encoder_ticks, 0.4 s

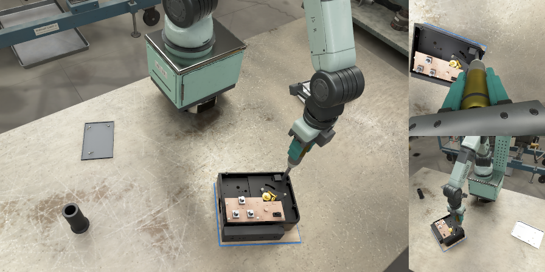R joints -15 35 -18 105 18 43 -12, 473 -7 220, -1 3 -100, 0 100 3, 34. Camera 662 -489 829, -46 40 -80, 57 82 8
1875,2446,1847,3244,2248,2539,1908,34

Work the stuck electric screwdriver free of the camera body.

1874,2446,1845,3242,2246,2544,1910,24
